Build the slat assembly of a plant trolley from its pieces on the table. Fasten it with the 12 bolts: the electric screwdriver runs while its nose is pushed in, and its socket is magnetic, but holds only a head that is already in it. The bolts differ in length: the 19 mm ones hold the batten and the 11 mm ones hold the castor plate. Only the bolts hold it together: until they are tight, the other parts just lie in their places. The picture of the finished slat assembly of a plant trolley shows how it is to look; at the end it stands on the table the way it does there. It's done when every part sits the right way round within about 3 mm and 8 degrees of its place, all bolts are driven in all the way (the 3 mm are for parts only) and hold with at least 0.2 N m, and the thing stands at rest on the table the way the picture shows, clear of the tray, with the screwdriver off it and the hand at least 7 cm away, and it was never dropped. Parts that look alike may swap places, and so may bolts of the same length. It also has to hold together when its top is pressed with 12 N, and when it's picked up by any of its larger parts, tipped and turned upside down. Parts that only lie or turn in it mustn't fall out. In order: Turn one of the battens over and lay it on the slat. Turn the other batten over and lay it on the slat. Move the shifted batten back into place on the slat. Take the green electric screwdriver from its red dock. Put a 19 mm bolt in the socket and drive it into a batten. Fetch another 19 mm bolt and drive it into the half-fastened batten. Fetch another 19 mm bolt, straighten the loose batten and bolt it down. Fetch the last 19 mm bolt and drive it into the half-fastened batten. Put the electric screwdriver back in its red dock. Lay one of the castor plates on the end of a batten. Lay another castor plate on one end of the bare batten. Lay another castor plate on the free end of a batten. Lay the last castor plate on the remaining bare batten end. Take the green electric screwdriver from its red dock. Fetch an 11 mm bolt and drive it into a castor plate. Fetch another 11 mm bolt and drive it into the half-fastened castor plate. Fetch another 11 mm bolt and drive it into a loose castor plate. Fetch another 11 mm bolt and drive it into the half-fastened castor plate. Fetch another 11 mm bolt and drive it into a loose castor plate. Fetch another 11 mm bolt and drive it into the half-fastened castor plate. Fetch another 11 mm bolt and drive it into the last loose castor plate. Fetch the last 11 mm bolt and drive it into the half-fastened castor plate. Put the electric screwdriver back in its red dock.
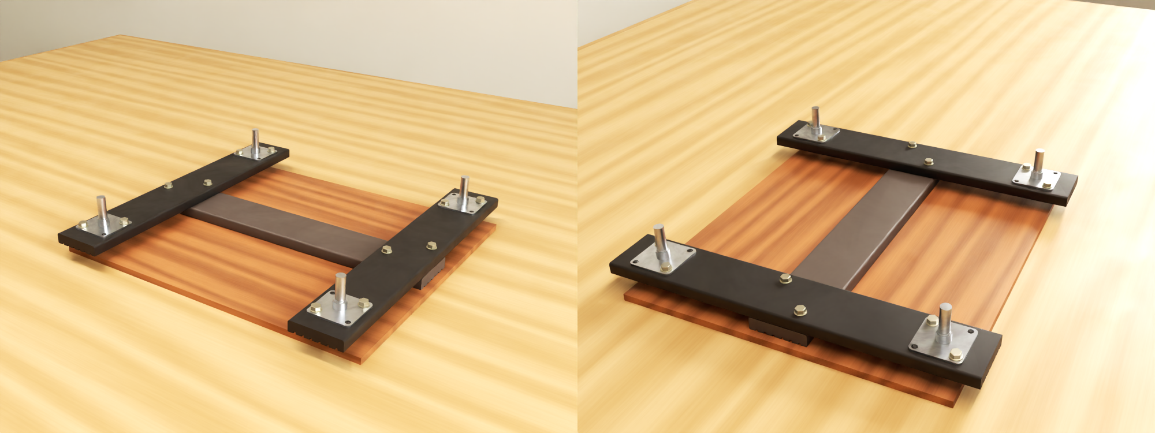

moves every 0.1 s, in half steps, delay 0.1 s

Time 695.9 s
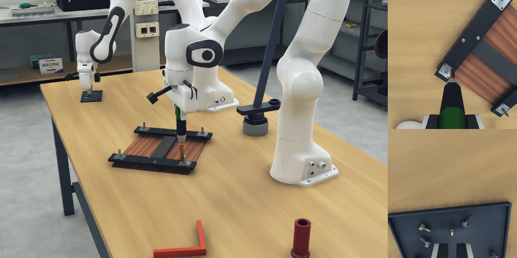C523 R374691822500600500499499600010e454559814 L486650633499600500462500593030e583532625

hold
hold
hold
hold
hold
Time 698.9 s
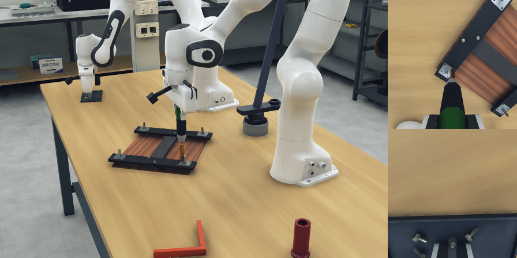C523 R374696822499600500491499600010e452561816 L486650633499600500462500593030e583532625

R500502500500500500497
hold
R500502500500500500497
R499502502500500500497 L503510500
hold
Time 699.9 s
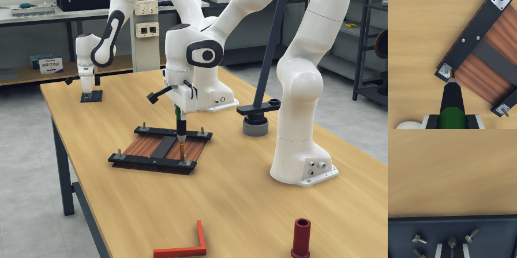C523 R373696822500600500491500600003e452562816 L486650633499600500462500593030e583532625

hold
hold
hold
hold
hold
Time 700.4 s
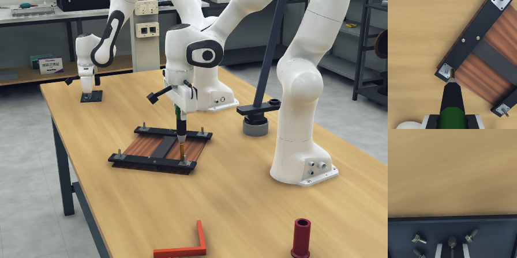C523 R373696822500600500491500600003e452562816 L486650633499600500462500593030e583532625

hold
hold
hold
hold
hold
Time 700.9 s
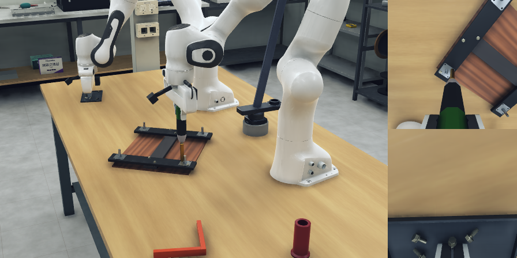C523 R373696822500600500491500600003e452562816 L486650633499600500462500593030e583532625

hold
hold
hold
hold
hold
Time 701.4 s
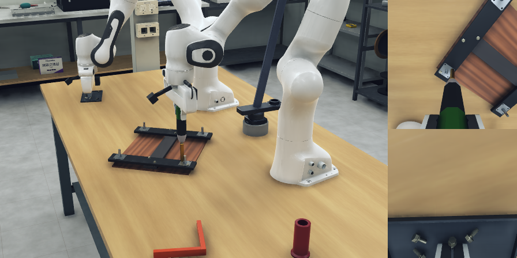C523 R373696822500600500491500600003e452562816 L486650633499600500462500593030e583532625

hold
hold
hold
hold
hold
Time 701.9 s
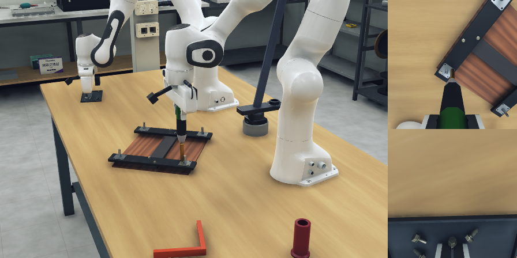C523 R373696822500600500491500600003e452562816 L486650633499600500462500593030e583532625

hold
hold
hold
hold
hold
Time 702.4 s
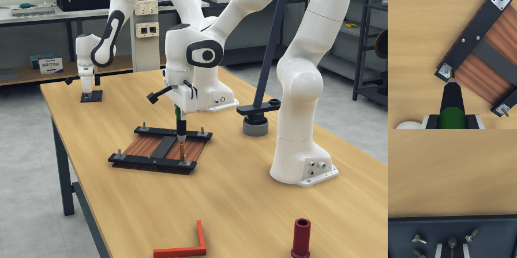C523 R373696822500600500491500600003e452562816 L486650633499600500462500593030e583532625

hold
R500498500 L501506498
R500488500 L501496498
R500472500 L503478500
R500450500 L502456501
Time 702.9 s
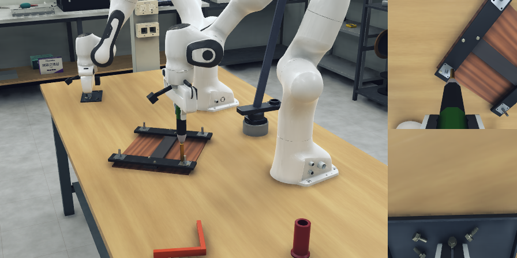C523 R373695822500600500491500600003e453561816 L486649632499600500462499593030e583532624

R502432497500504500500 L493436507
R508424486496516499500 L475430529
R514428473490530500500 L459438552
R521446456483546500500 L445448569
R525460444480556498500 L437454576
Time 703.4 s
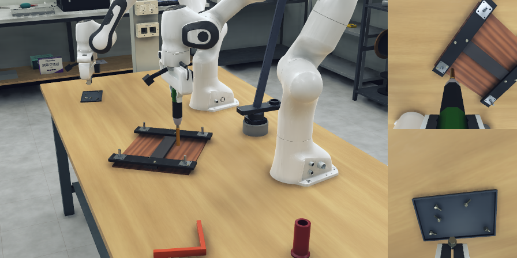C523 R375678819498600497503503600003e463550812 L481635638499600500462500593030e589533625

R528468439476560496500 L436458577
R526468438477562494500 L438458578
R526470438477562491500 L438458578
R526470438476560488500 L436458577
R527468441475560487500 L439458577
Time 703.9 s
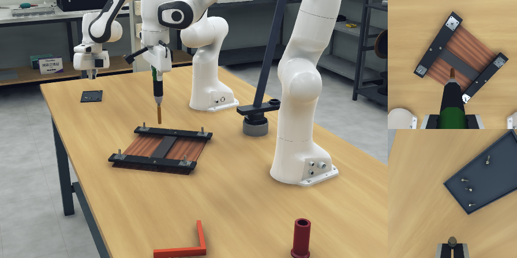C523 R382668803495598479557520580003e472542805 L464623659499600500462500593030e573532627

R528468439474558484500 L439458577
R527468441474558482500 L438458578500500503500
R528470439473556479500 L438460578
R528472439473554476500 L438458578
R528474439472554473500 L439458577
